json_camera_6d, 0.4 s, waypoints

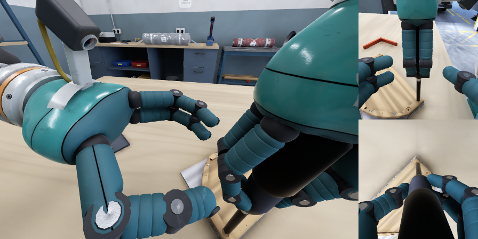R 87 76 126, -7 84 55, -98 -17 14, 18, tips 0 -17 144, 12 19 146, -12 17 146. L 25 32 113, 95 32 -2, -21 58 -79, 62, tips 0 40 139, 12 -39 140, -12 -39 140. Base. Head 12 36. Camera 297, 0 -81 -59
{"right": {"position": [0.087, 0.076, 0.126], "rotation": [-0.206, 0.524, -0.826, -0.976, -0.167, 0.138], "gripper": 0.018, "thumb": [0.000, -0.017, 0.144], "index": [0.012, 0.019, 0.146], "middle": [-0.012, 0.017, 0.146]}, "left": {"position": [0.025, 0.032, 0.113], "rotation": [0.243, -0.753, -0.612, -0.206, 0.576, -0.791], "gripper": 0.062, "thumb": [0.000, 0.040, 0.139], "index": [0.012, -0.039, 0.140], "middle": [-0.012, -0.039, 0.140]}, "base": [0.000, 0.000, 0.000], "head": [0.205, 0.629]}

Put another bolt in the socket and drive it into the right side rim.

{"right": {"position": [0.087, 0.078, 0.127], "rotation": [-0.206, 0.524, -0.827, -0.976, -0.167, 0.138], "gripper": 0.004, "thumb": [0.000, 0.012, 0.128], "index": [0.012, -0.007, 0.134], "middle": [-0.012, -0.004, 0.136]}, "left": {"position": [0.024, 0.032, 0.113], "rotation": [0.243, -0.753, -0.612, -0.206, 0.576, -0.791], "gripper": 0.062, "thumb": [0.000, 0.040, 0.139], "index": [0.012, -0.039, 0.140], "middle": [-0.012, -0.039, 0.140]}, "base": [0.000, 0.000, 0.000], "head": [0.204, 0.629]}
